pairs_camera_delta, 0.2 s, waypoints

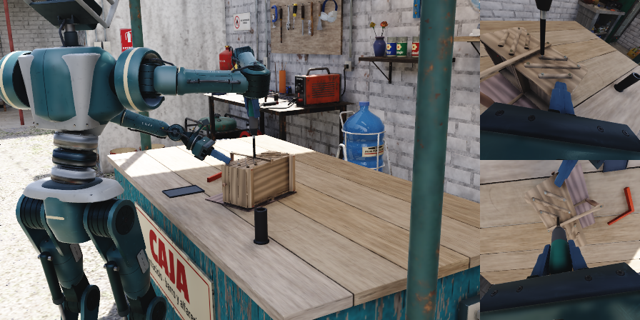R 49 -167 1794, 17 93 32, -56 -17 81, 32. L -47 0 1799, 88 47 -8, -22 25 -94, 0. Base. Camera 599, -3 -97 -24

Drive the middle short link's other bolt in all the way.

R: position x=+1 y=+6 z=+1 rotation rx=-0.2 ry=+0.0 rz=+0.2 grip=-32 | L: position x=+0 y=+1 z=+1 rotation rx=+0.1 ry=+0.0 rz=+0.2 | base forward=+0 left=+0 turn_left=+0.0
